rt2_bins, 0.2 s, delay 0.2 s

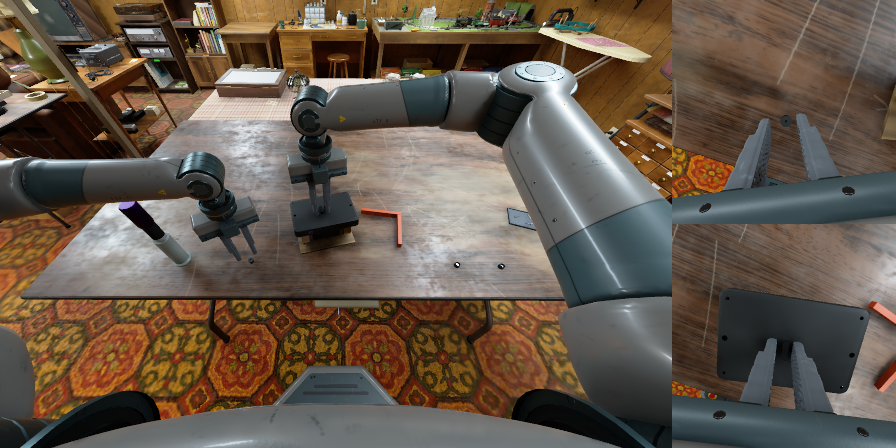R 557 41 886, 0 -1 -100, 25 -97 1, 20. L 468 249 807, 0 0 -100, 49 -87 0, 32. Base. Head 0 50. Camera 133 1 1330, 64 0 -77, 0 -100 0

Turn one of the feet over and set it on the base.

0 128 128 128 128 128 128 215 128 128 125 128 128 128 199 128 128 128 128 128
